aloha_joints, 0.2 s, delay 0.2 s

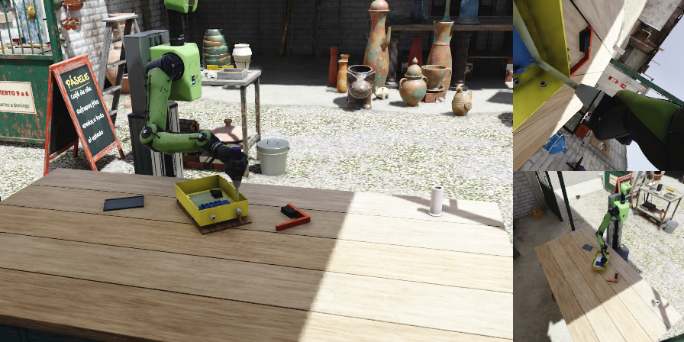R joints 19 46 78 -29 -49, 624 -605 948, 41 -90 -13, 89 43 -14, 0, tips 36 63 103, 20 35 71, 5 34 71, -9 30 66. Torso joints 644. Base. Camera 1361 -2034 1590, -39 84 -37, 91 41 -3
[0.333, 0.795, 1.367, -0.510, -0.848, 0.00, 0.036, 0.063, 0.103, 0.020, 0.035, 0.071, 0.005, 0.034, 0.071, -0.009, 0.030, 0.066, 0.644, 0.000, 0.000, 0.000]

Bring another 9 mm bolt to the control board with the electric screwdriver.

[0.339, 0.807, 1.397, -0.553, -0.838, 0.00, 0.034, 0.066, 0.102, 0.022, 0.046, 0.057, 0.006, 0.042, 0.055, -0.010, 0.042, 0.054, 0.645, 0.000, 0.000, 0.000]
